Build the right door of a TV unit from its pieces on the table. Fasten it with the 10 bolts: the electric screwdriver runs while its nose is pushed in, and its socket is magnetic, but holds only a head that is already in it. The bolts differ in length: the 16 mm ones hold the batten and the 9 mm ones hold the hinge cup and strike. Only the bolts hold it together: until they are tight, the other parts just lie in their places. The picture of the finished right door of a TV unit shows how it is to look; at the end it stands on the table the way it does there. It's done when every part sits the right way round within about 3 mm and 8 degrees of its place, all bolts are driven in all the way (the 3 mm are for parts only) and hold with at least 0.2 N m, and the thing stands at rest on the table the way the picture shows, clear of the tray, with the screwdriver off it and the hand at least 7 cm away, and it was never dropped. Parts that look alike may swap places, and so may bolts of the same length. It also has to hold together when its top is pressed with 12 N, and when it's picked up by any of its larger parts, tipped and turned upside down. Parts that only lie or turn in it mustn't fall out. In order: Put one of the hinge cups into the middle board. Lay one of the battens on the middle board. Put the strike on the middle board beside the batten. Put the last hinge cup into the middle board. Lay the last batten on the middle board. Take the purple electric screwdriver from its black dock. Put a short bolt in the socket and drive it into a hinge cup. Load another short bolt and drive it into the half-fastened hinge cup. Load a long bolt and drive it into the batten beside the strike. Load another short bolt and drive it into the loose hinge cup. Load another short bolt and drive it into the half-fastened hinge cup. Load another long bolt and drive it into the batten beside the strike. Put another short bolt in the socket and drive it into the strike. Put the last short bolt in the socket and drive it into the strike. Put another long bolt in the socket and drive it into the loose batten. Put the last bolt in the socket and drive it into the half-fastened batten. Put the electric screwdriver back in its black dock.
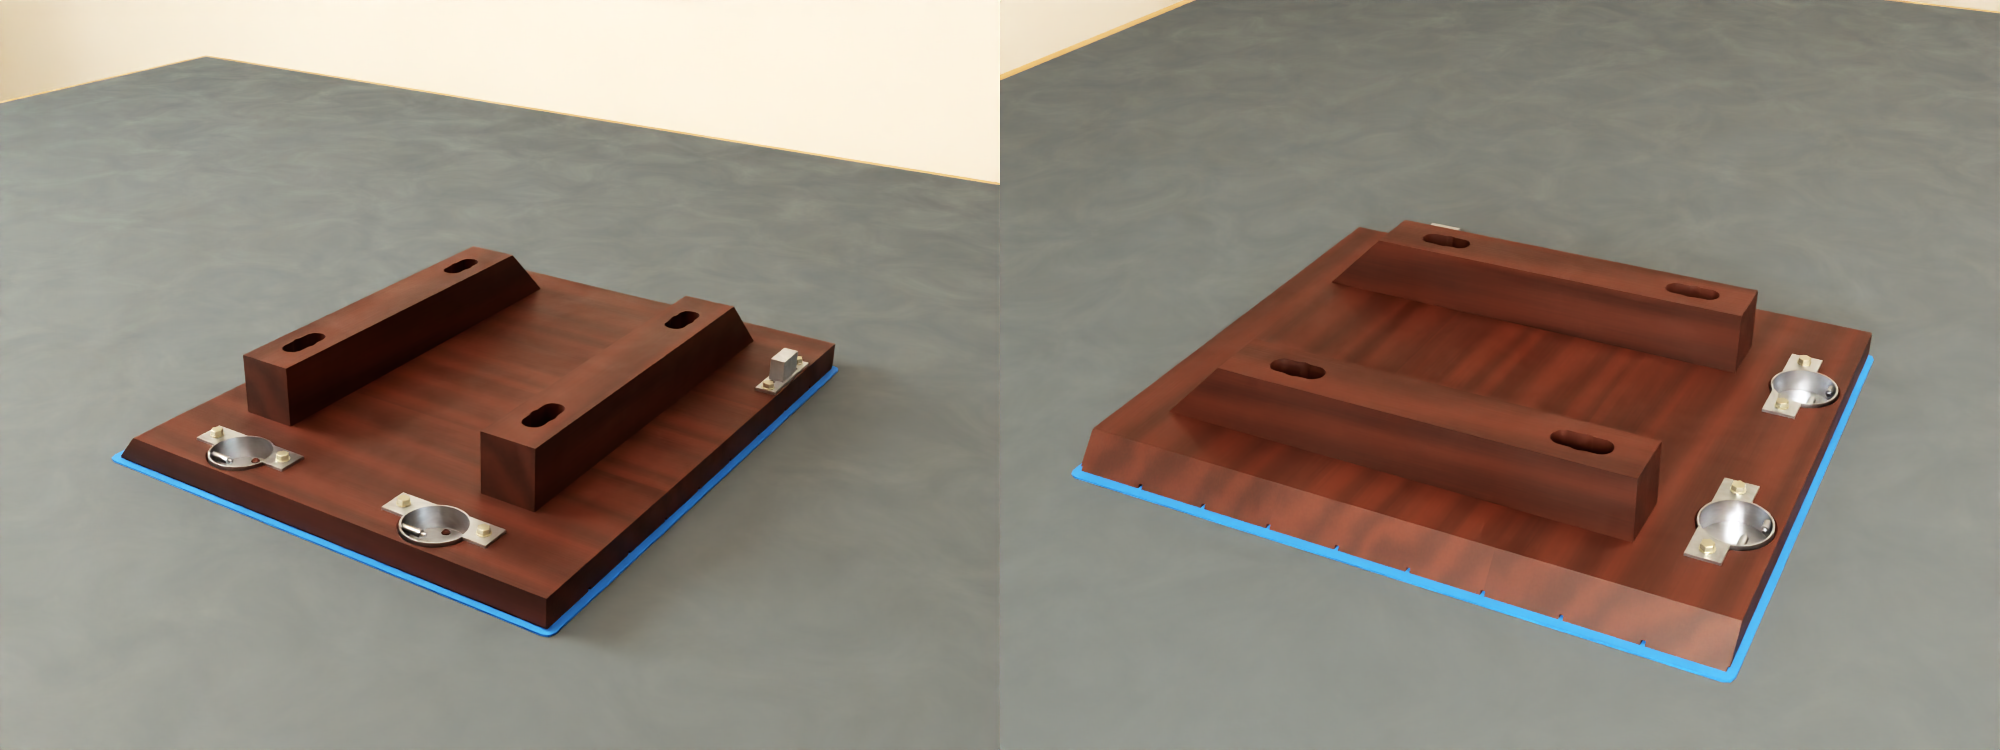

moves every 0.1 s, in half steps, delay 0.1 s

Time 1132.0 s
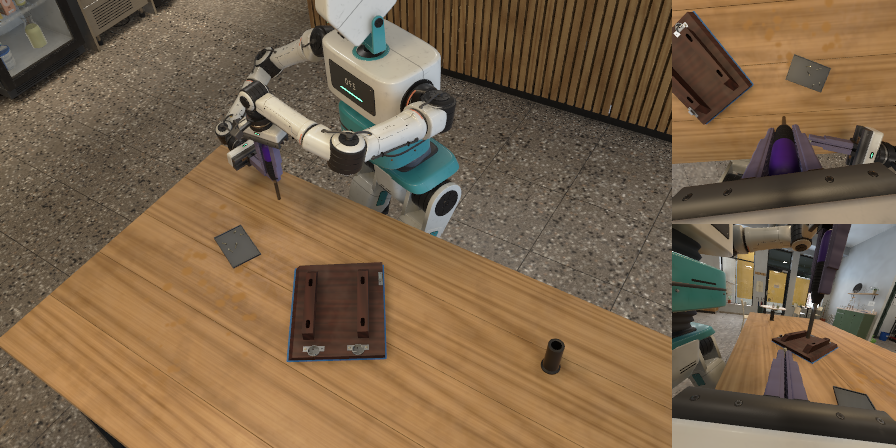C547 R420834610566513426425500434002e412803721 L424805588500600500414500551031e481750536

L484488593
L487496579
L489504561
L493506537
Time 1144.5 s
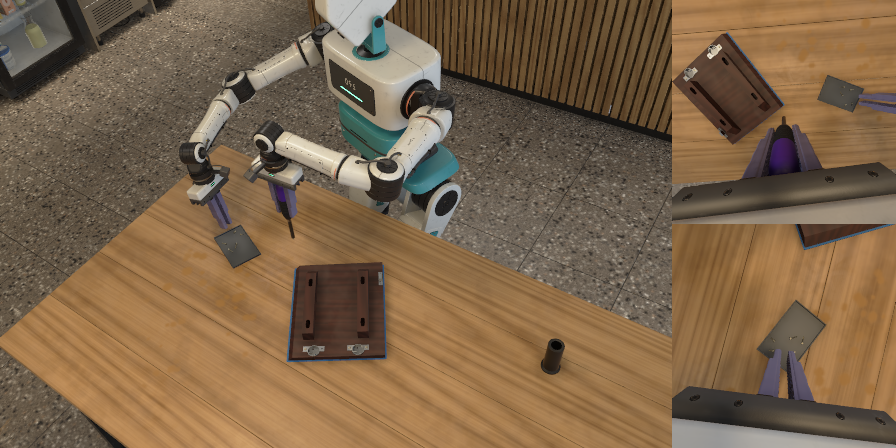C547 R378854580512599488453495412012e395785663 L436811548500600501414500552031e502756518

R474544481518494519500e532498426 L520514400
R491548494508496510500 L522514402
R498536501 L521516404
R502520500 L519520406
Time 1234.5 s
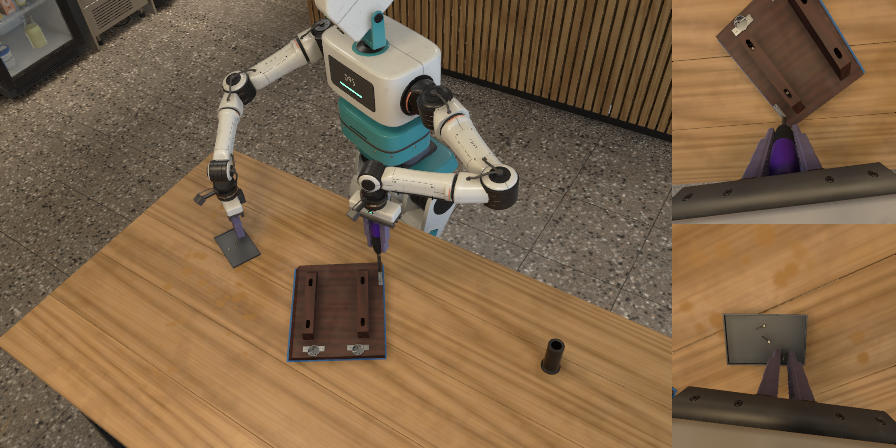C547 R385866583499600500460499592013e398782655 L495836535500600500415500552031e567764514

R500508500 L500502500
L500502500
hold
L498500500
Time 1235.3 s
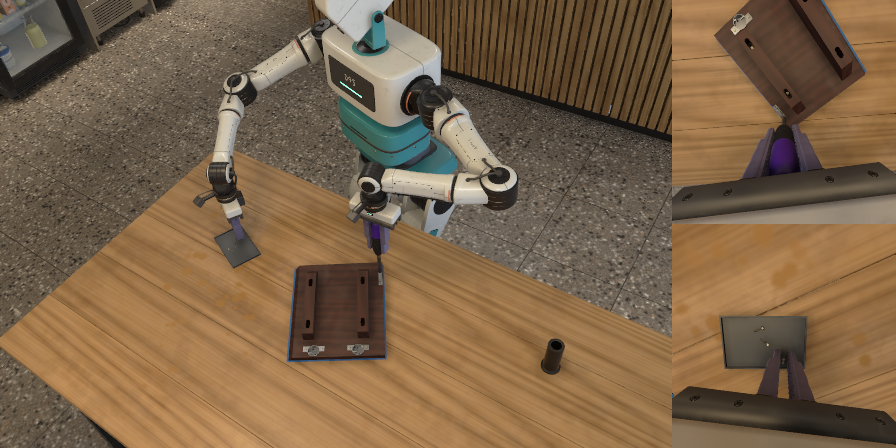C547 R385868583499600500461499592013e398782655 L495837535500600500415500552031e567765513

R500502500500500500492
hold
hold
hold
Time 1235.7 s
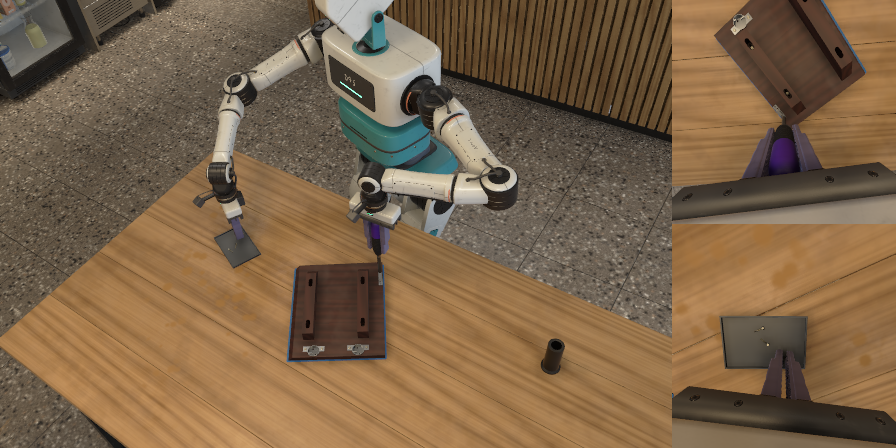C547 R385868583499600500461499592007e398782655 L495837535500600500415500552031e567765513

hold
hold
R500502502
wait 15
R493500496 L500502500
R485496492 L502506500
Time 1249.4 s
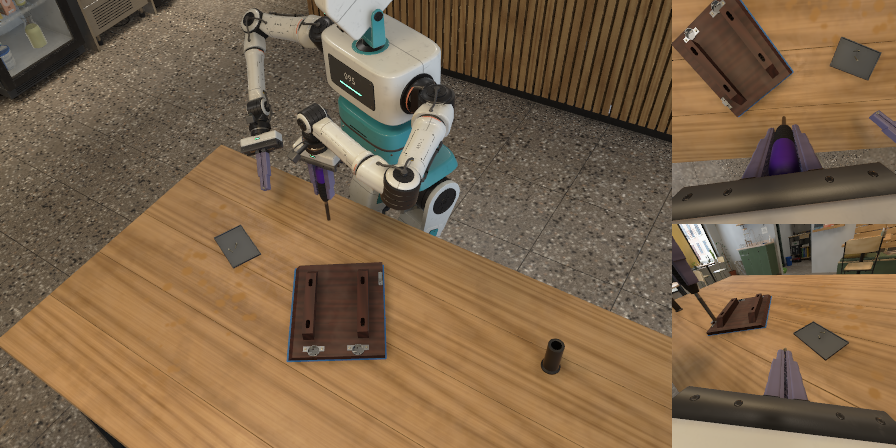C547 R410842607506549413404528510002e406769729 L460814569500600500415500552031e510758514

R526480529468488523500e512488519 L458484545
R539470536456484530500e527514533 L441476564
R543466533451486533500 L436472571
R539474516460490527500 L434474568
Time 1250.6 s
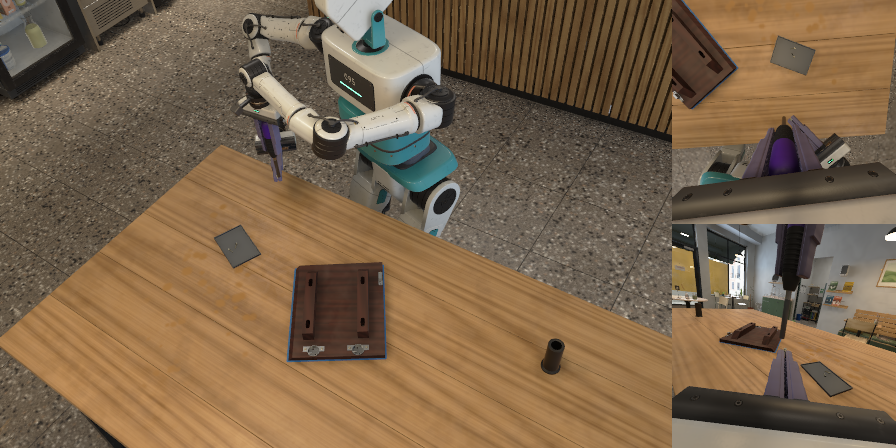C547 R420835611508513401400500492002e407774730 L422803607501600500414501552031e471749550

L487504509
hold
hold
hold
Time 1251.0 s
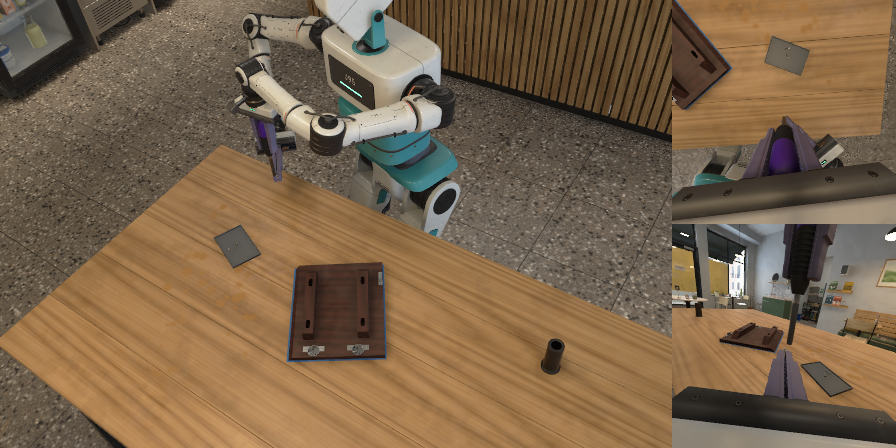C547 R420835611508513401400500492002e407774730 L419804609500600500415500552031e469750554

hold
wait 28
L503500503
L508504508
L508508510
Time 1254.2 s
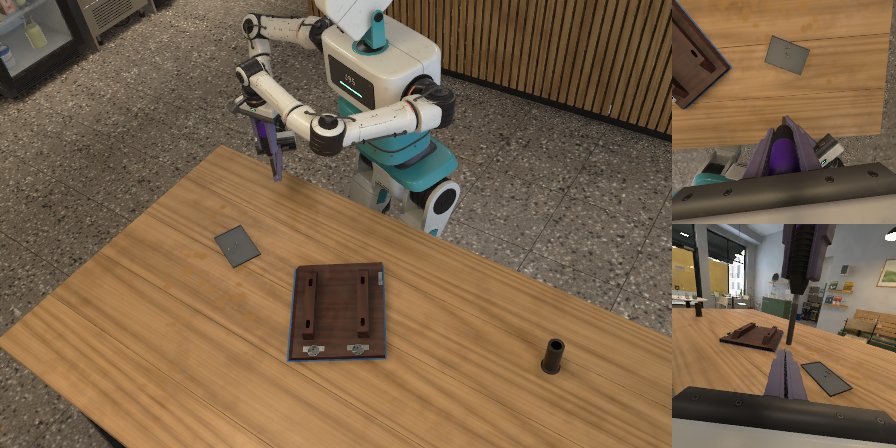C547 R420835611508513401400500492002e407774730 L420804610500600500414500552031e469750554

L506508508
L503508503
L502506500
L500506498
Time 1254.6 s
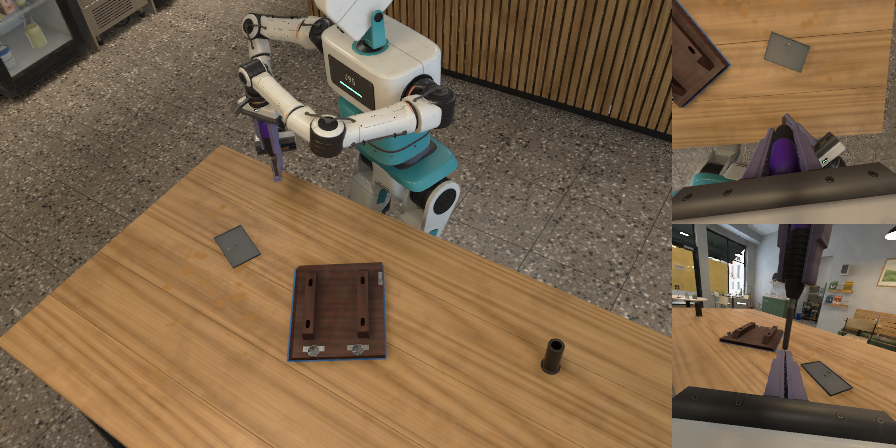C547 R420836611508514401400500492002e407774730 L421806611500600500415500552031e469751554

L500510498
L499512498
L499512498
L500510498
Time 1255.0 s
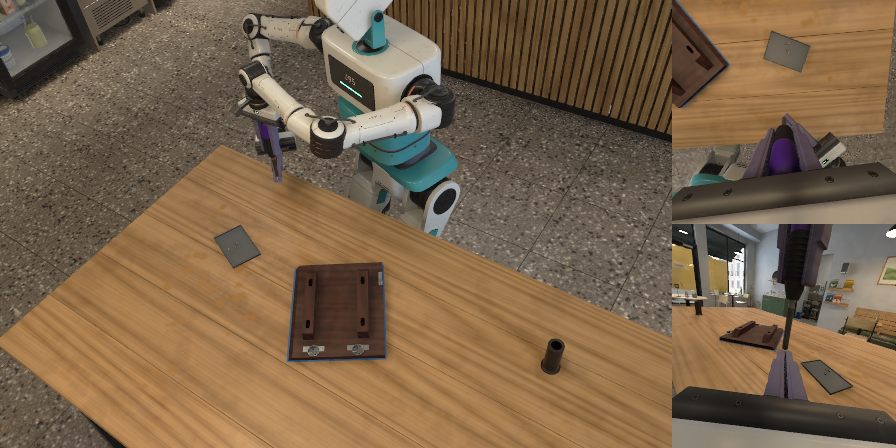C547 R420836611508515401400500492002e407774730 L421807611500600501415500552031e469751554

hold
hold
L500506500
hold
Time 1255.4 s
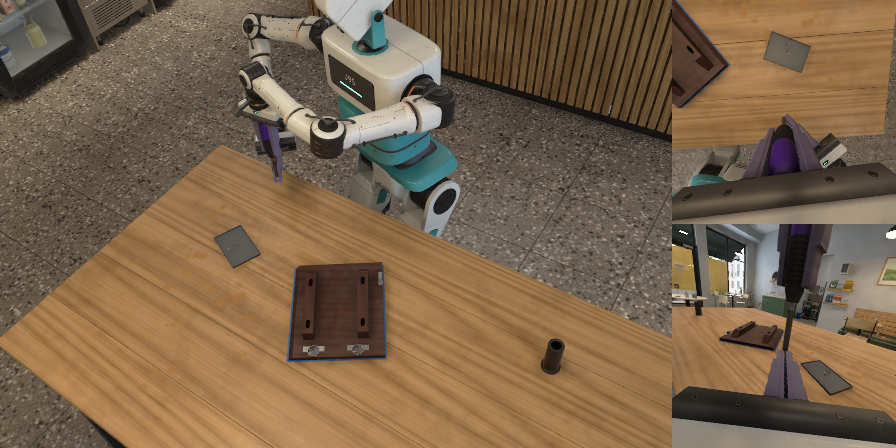C547 R420836611508514401400500492002e407774730 L421808611500600500414499552031e469752553

hold
L502502500
L500496500
L500496500
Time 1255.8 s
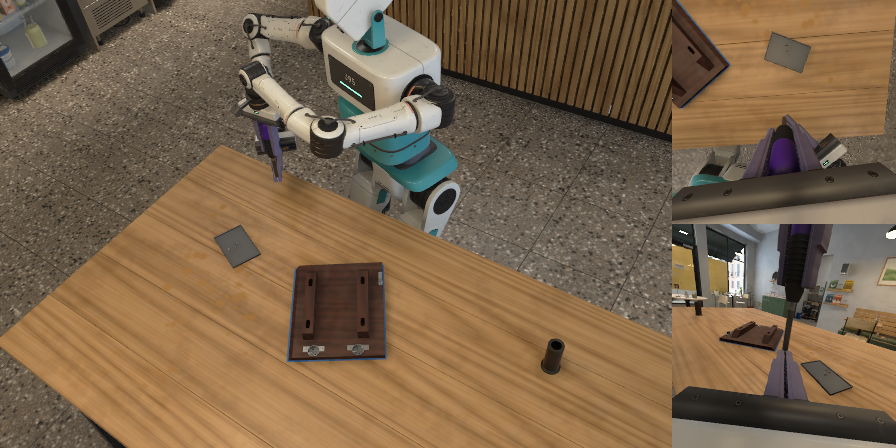C547 R420836611508514401400500492002e407774730 L421807611500600500414500552031e469751554

hold
R500498500
hold
hold
hold
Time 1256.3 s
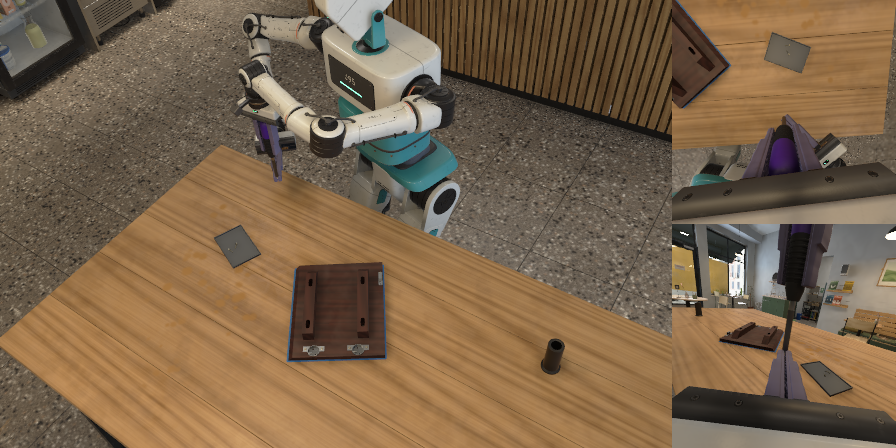C547 R420835611508514401400500492002e407774730 L421807611500600500415500552031e469751554

hold
hold
hold
hold
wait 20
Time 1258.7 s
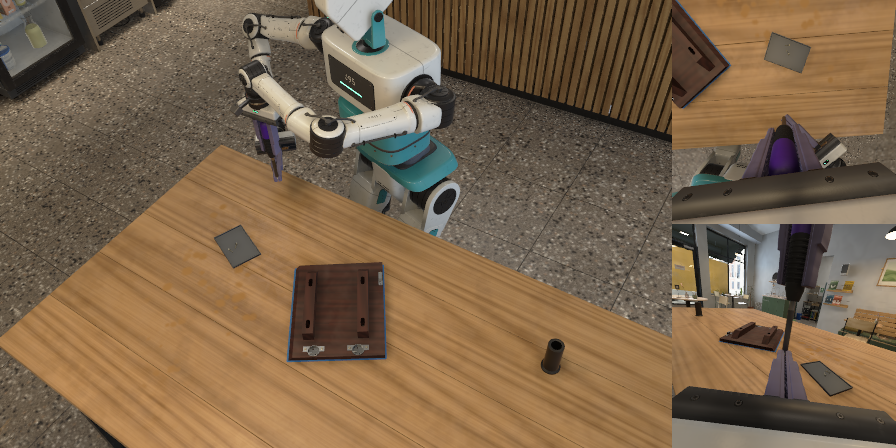C547 R420836611508514401400500492002e407774730 L421807611500600500415500552031e469751554

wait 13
R500498500498500500515
hold
hold
hold
hold
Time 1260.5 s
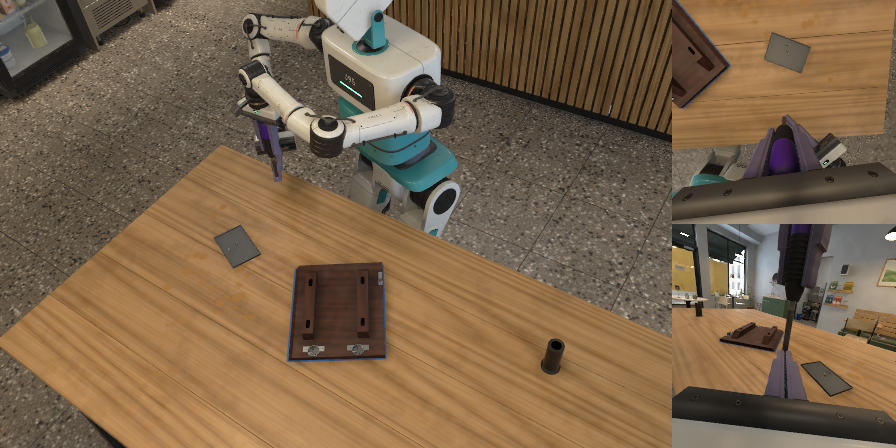C547 R420836611508514401400500492005e407774730 L421807611500600500415500552031e469751554

L500498500
hold
R498500516 L500480500
R495496536500502500500 L500460500
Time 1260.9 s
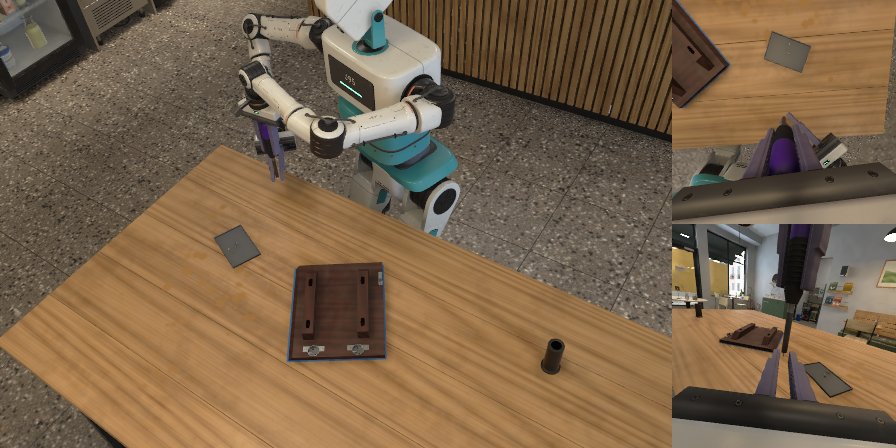C547 R420835612508513401400501492017e407773731 L421806611500600500414500552031e469751554

R482478524492510506500 L516466483
R463460493483522510500 L539486458
R451456457480530497500 L555506433e543500424
R449462432483530477500 L564518421e558492415
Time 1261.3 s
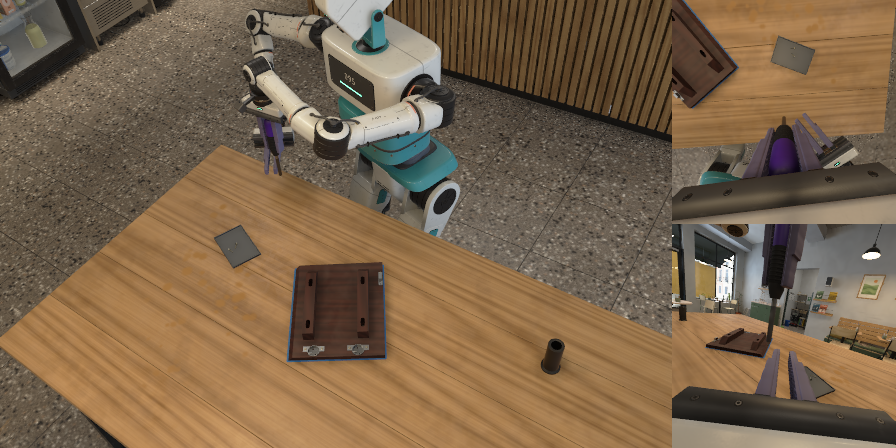C547 R413828611493503400400499507017e408774731 L428803603499600500415499552031e475749544

R451476431490526458500 L566522421
R459492439494522447500 L566520423
R467502449500518440500 L564522423
R472508456502516439500e481504469 L562524422e573514435
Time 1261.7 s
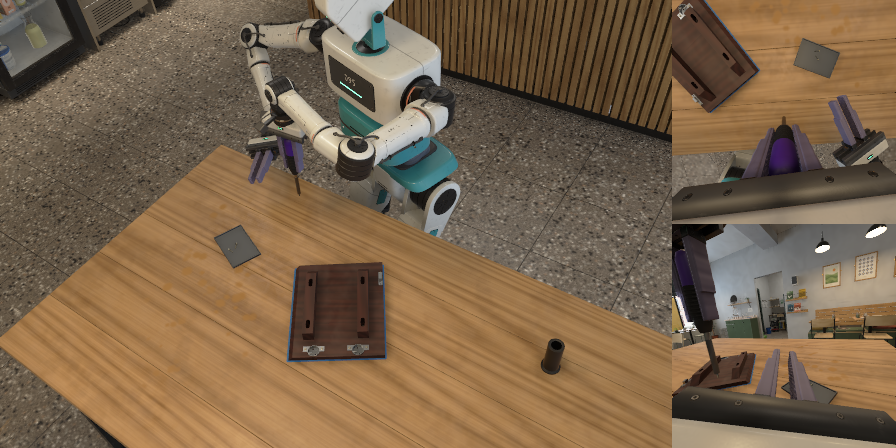C547 R403825597477505403409535523017e403780723 L443808586499600500415499552031e490751527

R474510461502516439500 L562524422
R476514463504516439500 L562520422
R479514468504516439500 L563520425
R480516472506518440500 L567520426
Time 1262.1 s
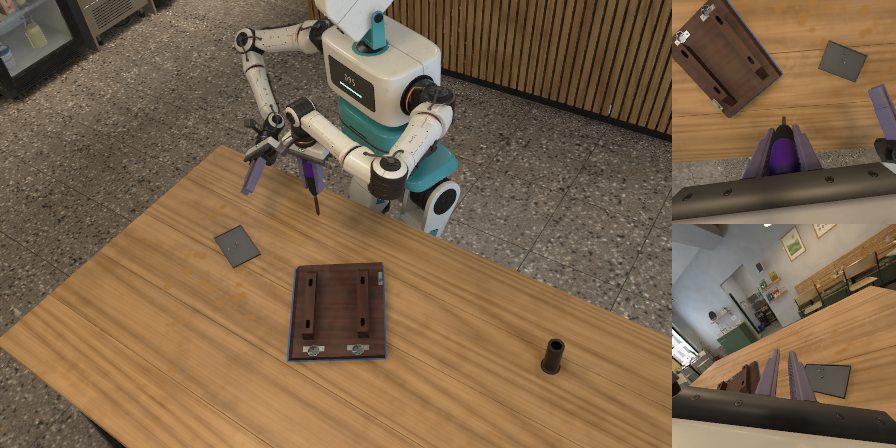C547 R398827590472518406433567532017e401780717 L455812571499600501415499552031e504754517

R481520475508520440500 L569520426
R483520475510522441500e477478459 L569520426
R483522477510524443500 L566520423
R482522479512526443497 L564520423
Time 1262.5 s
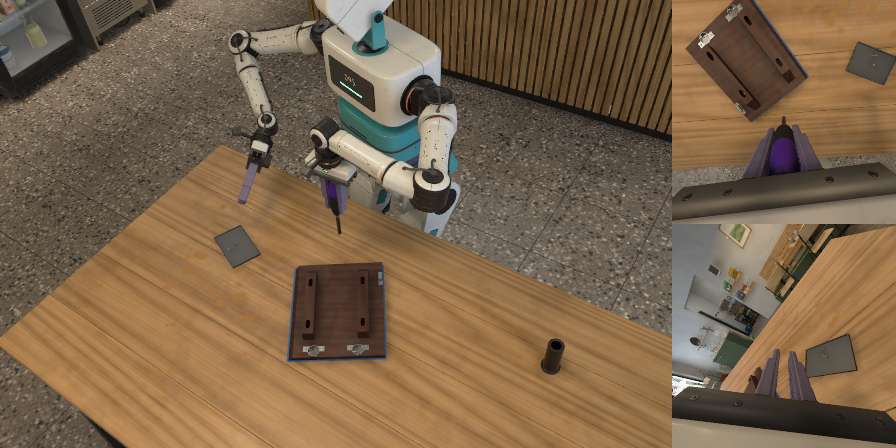C547 R395831584471537412475586544017e397778710 L470817554499600501415499552031e527758509

R486522482514528444500 L562518422e607504499
R487524485513530446507 L563518425
R487528487515532448500 L564518423
R489530487517532448500 L562518424
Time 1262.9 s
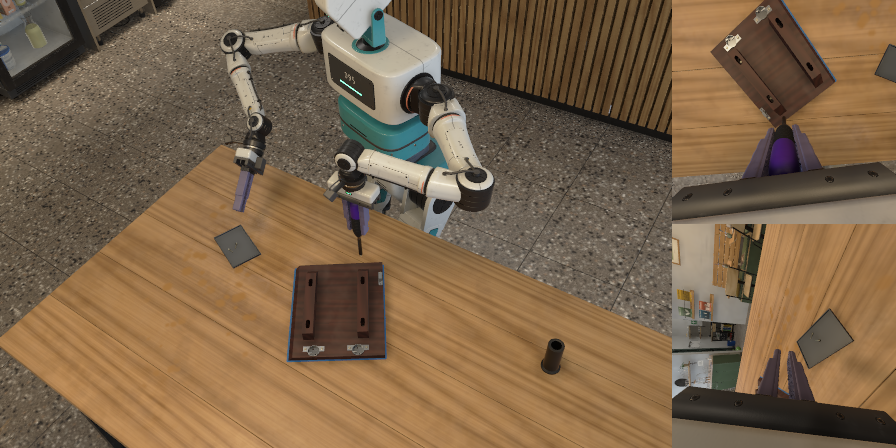C547 R391837580472557423522582553014e392772700 L485822538500600501415499552031e551760509

R489526487519534449500 L550528436
R488524489520536451500e488462439 L538544454
R488524489521538456500 L523548475e528510511
R488526489522542458500 L511542490
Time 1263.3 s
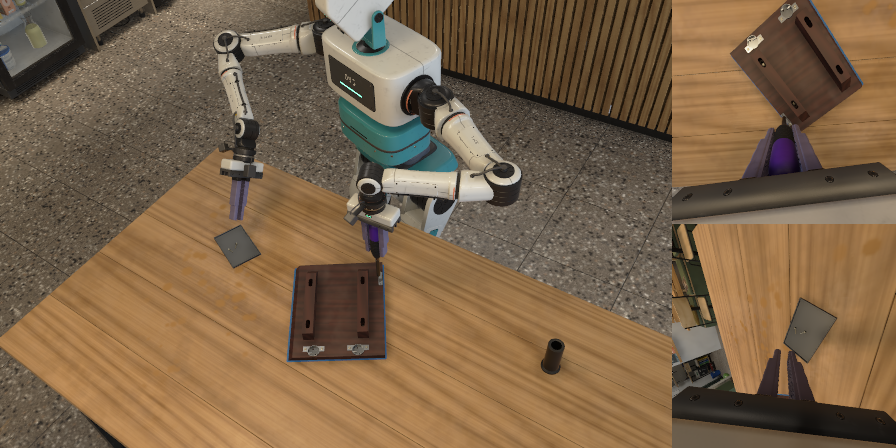C547 R389843577479576439563558551014e390765688 L495830525500600501415500552031e568762514

R491524487524544461500 L502526499
R492530490528544461500
R490524489529544466500
R491524494530544468500
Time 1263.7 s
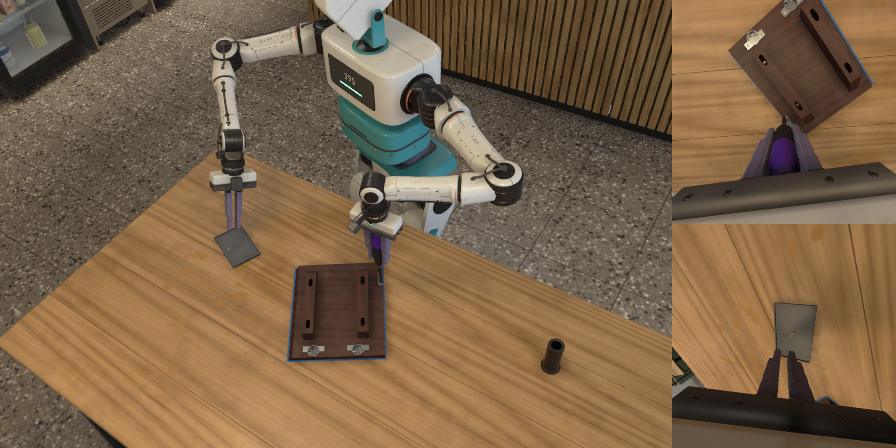C547 R386849573488593465593523530014e391762668 L496835525500600500415500552031e569763514

R491524494533546473500
R492526492536546480500
R494534492532542485500
R491544494528536488500
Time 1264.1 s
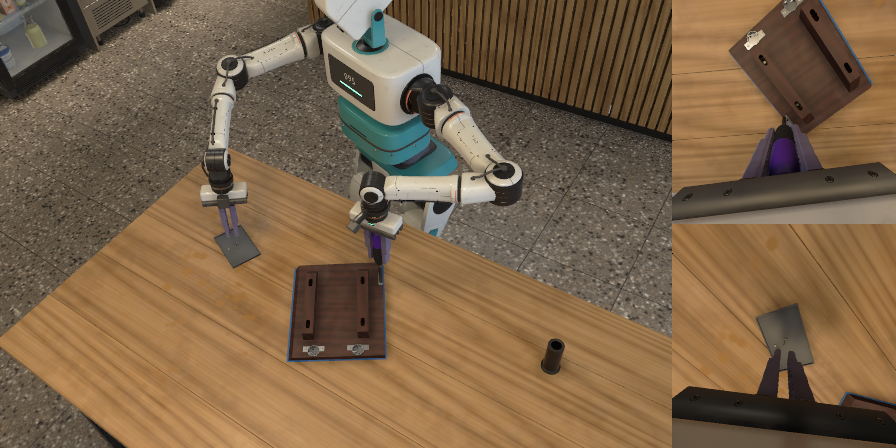C547 R385855571498600492600502500014e398767648 L496835525500600500415500552031e569763514

R495548497518524492500
R499542498
R496528501501502502500
R496512501
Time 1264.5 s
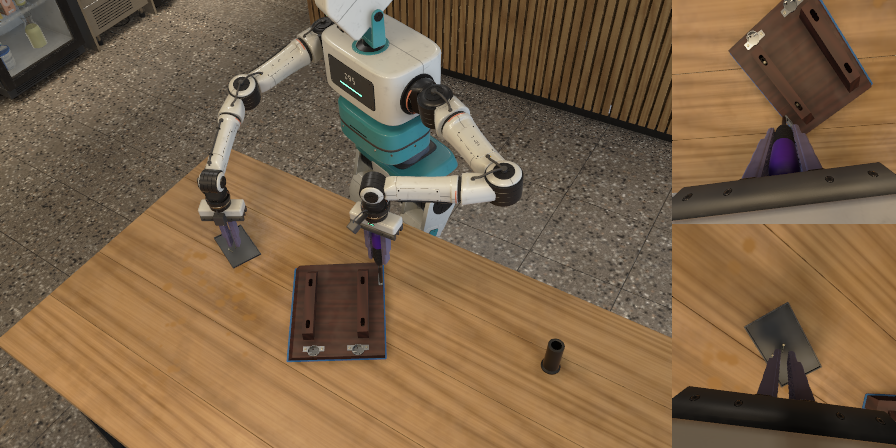C547 R384863571502600501599499489014e405774638 L496835525500600500415500552031e569763514

hold
hold
hold
hold
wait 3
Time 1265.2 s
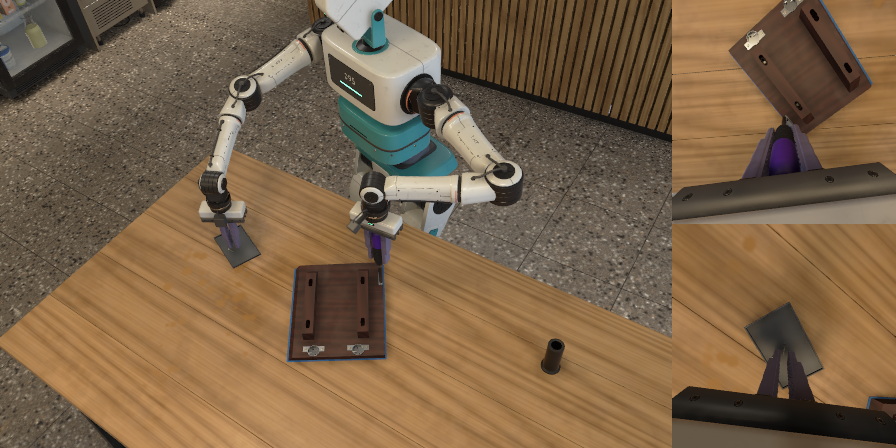C547 R384864571501600501599499489014e405774638 L496835525500600500415500552031e570763514

hold
hold
hold
hold
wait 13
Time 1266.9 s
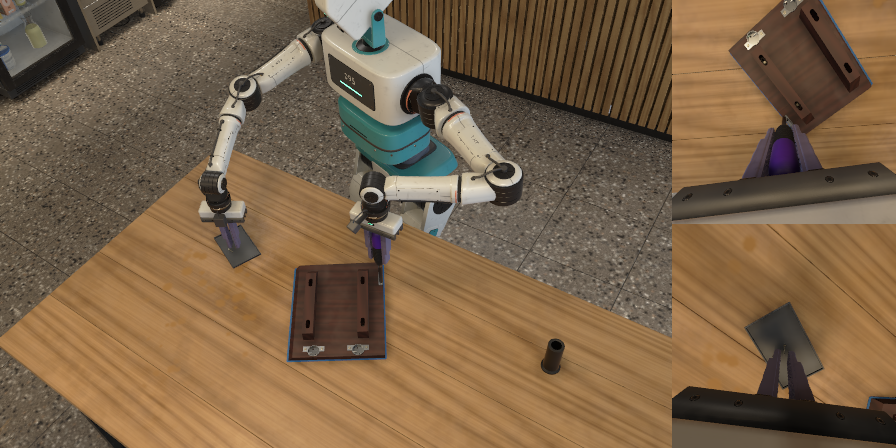C547 R384864571501600501599499489014e405774638 L496835525500600500415500552031e569763514

hold
hold
hold
hold
hold
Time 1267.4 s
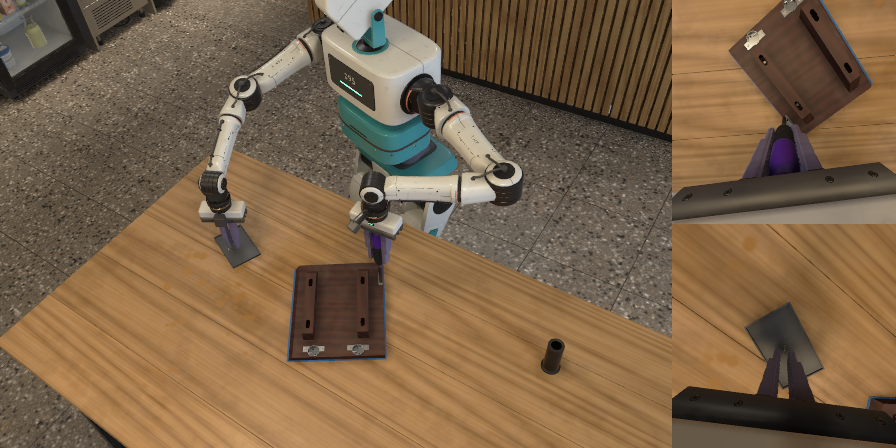C547 R384864571501600501599499489014e405774638 L496835525500600500415500552031e569763514

hold
hold
hold
hold
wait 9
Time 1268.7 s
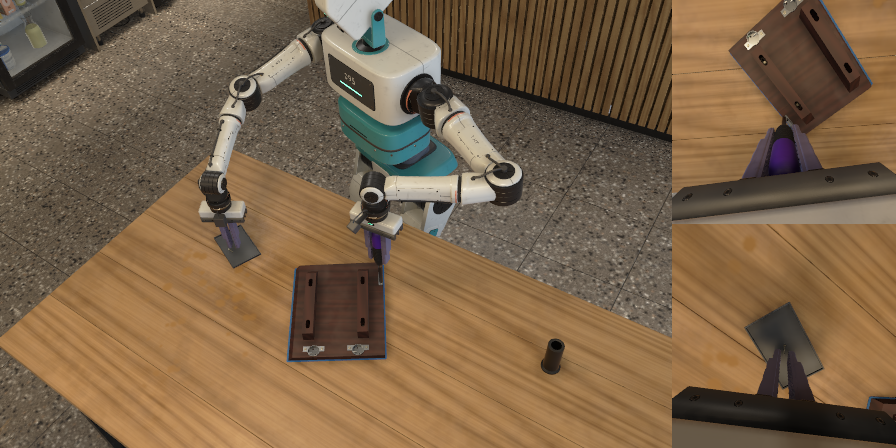C547 R384864571501600501599499489014e405774638 L496835525500600500415500552031e570763514

hold
hold
hold
hold
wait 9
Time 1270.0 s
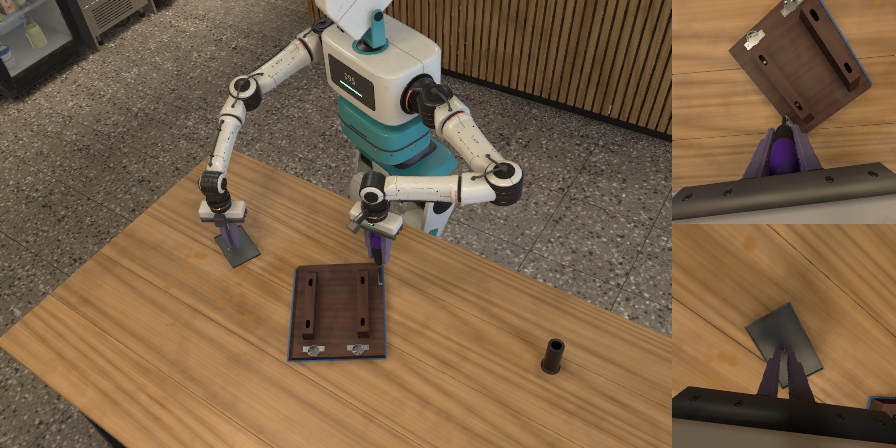C547 R384864571501600501599499489014e405774638 L496835525500600500415500552031e570763514

hold
hold
hold
hold
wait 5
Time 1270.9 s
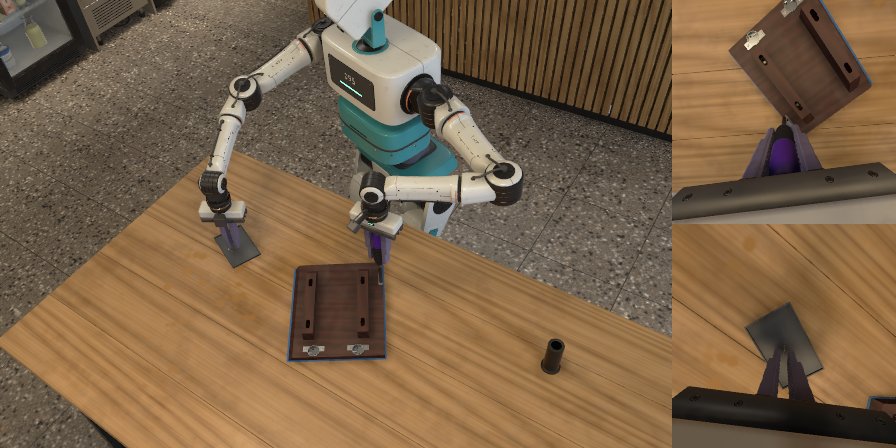C547 R384864571501600501599499489014e405774638 L496835525500600500415500552031e570763514

hold
hold
hold
hold
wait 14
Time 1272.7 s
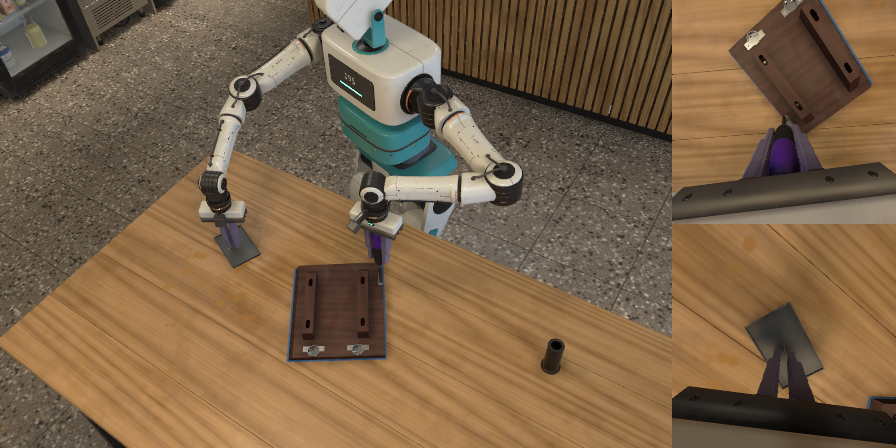C547 R384864571501600501599499489014e405774638 L496835525500600500415500552031e569763514

hold
hold
hold
hold
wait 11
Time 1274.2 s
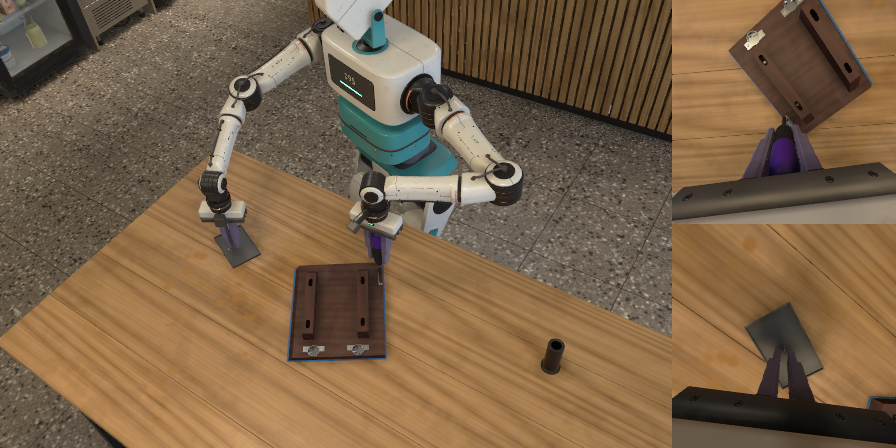C547 R384864571501600501599499489014e405774638 L496835525500600500415500552031e570763514

hold
hold
hold
hold
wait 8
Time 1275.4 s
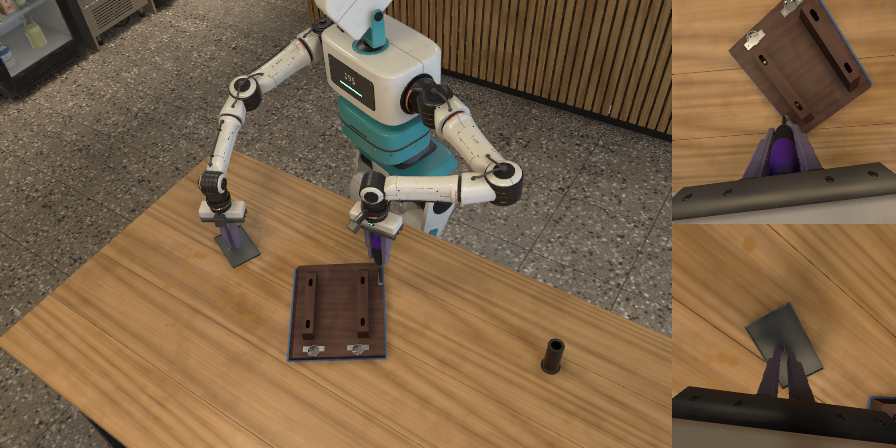C547 R384864571501600501599499489014e405774638 L496835525500600500415500552031e570763514

hold
hold
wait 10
R501502504 L500498502
R501512515500496500500 L499498506
